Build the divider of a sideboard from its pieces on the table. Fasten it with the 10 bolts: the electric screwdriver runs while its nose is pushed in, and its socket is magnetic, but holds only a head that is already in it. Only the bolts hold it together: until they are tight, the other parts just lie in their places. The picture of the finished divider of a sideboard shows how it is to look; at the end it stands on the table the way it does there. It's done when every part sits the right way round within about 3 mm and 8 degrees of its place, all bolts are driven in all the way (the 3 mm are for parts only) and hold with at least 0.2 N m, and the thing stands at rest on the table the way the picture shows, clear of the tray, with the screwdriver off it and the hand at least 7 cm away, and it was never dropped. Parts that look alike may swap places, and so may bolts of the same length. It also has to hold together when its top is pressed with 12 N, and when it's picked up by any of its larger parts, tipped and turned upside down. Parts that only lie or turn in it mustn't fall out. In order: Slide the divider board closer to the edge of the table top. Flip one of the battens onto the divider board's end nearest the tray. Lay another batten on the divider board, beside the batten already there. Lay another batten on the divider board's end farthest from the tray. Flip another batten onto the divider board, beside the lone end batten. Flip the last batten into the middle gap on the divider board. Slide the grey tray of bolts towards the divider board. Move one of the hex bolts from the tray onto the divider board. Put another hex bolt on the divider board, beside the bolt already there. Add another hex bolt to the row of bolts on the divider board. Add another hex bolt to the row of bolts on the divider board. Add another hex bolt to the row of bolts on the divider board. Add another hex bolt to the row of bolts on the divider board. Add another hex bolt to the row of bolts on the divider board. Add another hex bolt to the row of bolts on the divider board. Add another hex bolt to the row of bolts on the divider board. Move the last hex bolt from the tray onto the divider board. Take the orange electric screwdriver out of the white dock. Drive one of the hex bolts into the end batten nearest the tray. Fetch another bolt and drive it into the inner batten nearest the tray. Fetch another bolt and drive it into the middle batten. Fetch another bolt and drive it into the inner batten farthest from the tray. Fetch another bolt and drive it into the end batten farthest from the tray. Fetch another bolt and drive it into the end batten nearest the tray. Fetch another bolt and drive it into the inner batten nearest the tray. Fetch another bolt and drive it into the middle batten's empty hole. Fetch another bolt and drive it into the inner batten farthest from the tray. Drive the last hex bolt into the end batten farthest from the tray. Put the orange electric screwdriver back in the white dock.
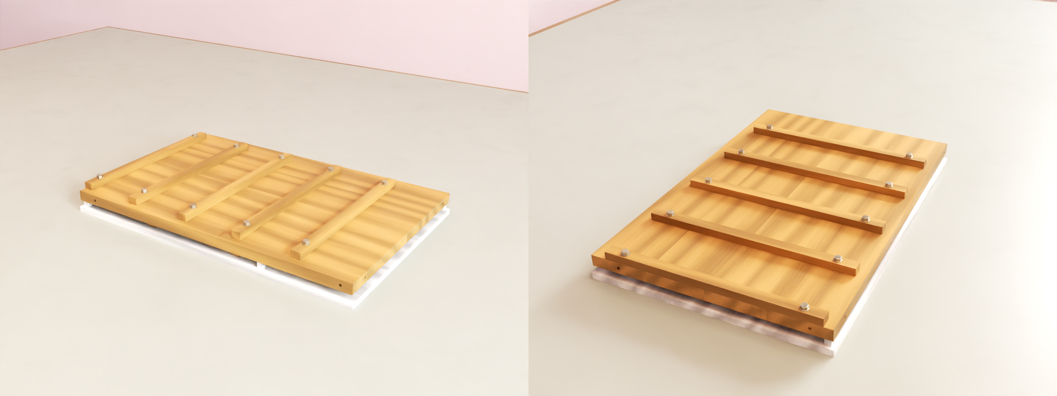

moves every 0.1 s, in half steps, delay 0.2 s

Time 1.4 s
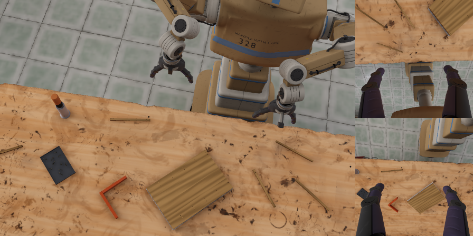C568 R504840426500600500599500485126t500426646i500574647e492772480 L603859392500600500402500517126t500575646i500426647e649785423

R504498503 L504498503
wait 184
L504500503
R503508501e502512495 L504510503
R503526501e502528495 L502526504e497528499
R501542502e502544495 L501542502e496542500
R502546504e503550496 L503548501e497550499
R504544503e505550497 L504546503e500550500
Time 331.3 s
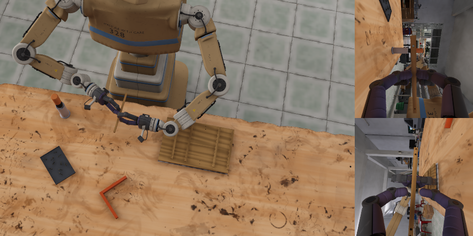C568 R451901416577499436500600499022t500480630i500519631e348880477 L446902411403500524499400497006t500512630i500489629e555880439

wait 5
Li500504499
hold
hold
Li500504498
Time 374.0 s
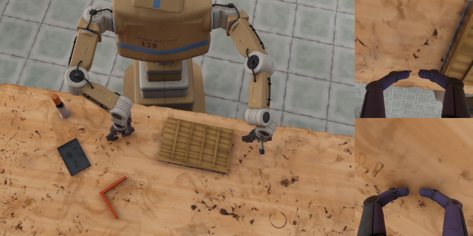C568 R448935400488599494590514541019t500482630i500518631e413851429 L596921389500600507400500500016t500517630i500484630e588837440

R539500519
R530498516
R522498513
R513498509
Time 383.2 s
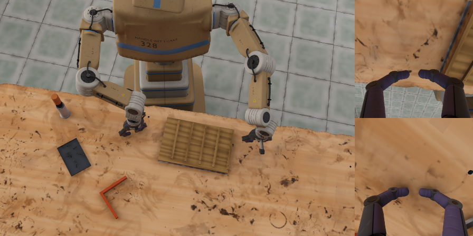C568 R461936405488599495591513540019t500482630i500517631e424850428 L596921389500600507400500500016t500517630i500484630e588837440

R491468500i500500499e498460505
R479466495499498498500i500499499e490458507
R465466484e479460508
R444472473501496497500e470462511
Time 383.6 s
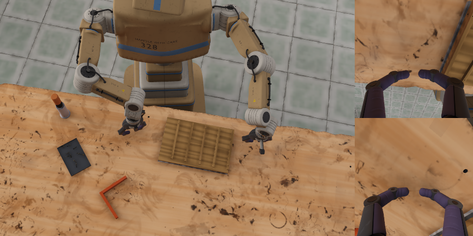C568 R460931404488599495591513540019t500482630i500518631e424844429 L596921389500600507400500500016t500517630i500484630e588838440

R428480465503494496500e463470512
R419484460501494497500
R418488461501494497500
R418490461501492497500
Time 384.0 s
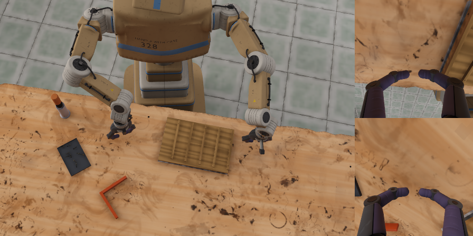C568 R447926397490599495589511543019t500482630i500517631e416835432 L596921389500600507400500500016t500517630i500484630e588838440

R418490458501492497500
R419490460499494498500
R419488460499494498500
R426486461499494498500
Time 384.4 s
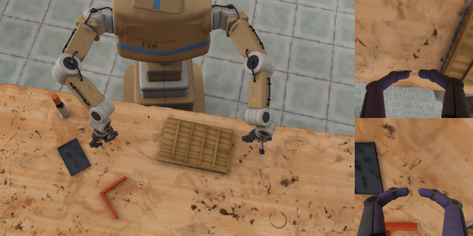C568 R429924388493600496587508548019t500482630i500517631e407835434 L596921389500600507400500500016t500517630i500484630e588837440

R441488467499494498500
R461492480
R478494488
R492496497
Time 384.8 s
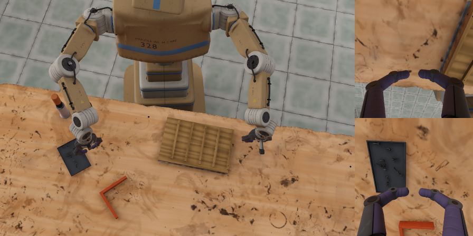C568 R415922380495600496585506552018t500482630i500517631e405836434 L596921389500600507400500500016t500517630i500484630e589837440

hold
hold
R499498503500500500500
hold
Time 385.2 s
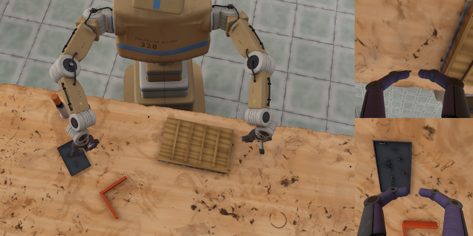C568 R413922379495600496585507552018t500482630i500517631e405836434 L596921389500600507400500500016t500517630i500484630e589837440

R500498504
hold
R500496504
hold
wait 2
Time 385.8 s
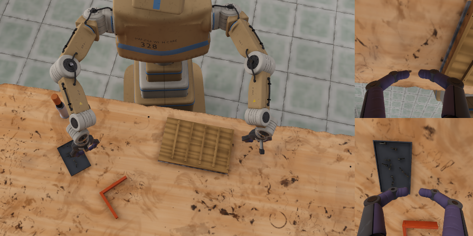C568 R413922379495600496585506552018t500482630i500517631e405836434 L596921389500600507400500500016t500517630i500484630e589837440

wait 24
R498500505
R496504509
R489512514
R483522520
R476528523
R473532527500502500500
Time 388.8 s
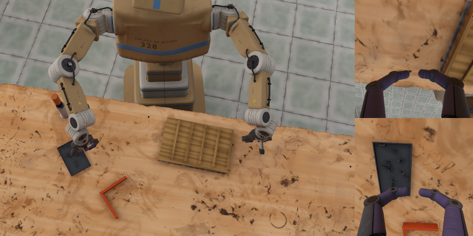C568 R412924380495600496585507552018t500482630i500517631e403837434 L596921389500600507400500500016t500517630i500484630e589837440

R477530525
R484524517
R491520509e494524496
R496516506
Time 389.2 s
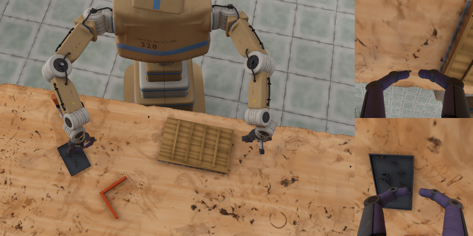C568 R407931385495600496586506551018t500482630i500517631e396840436 L596921389500600507400500500016t500517630i500484630e589837440

R498512505
R499506503
R501500502
hold
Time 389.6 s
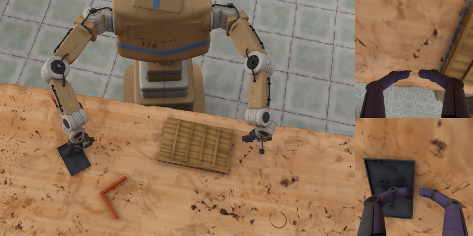C568 R405935386495600496586506551018t500482630i500517631e394843436 L596921389500600507400500500016t500517630i500484630e588837440

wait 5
R499498503
R499500503
hold
R502500504
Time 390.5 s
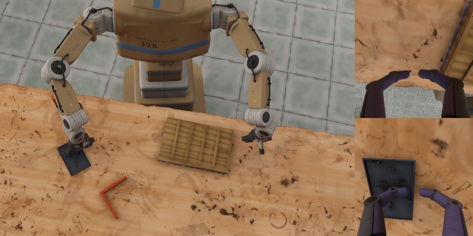C568 R405936385495600496586506551018t500482630i500517631e394843436 L596921389500600507400500500016t500517630i500484630e589837440

hold
R501500502
hold
hold
Rt500499501
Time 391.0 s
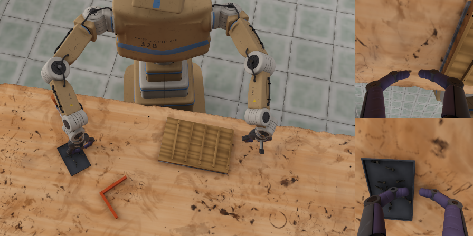C568 R405936385495600496586506551018t500483630i500517631e394844436 L596921389500600507400500500016t500517630i500484630e589837440

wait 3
Rt500498501e500524496
hold
hold
R501500506t500499502
